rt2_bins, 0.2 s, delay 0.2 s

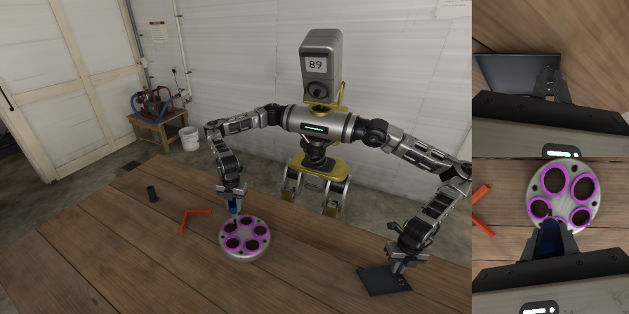R 483 -178 180, 0 0 -100, -25 97 0, 33. L 327 409 29, 0 0 -100, -45 89 0, 13. Base. Camera 1021 246 854, -68 -50 -54, -55 83 -7

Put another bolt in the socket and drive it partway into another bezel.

0 126 129 128 128 128 128 201 128 128 126 128 128 154 218 128 128 128
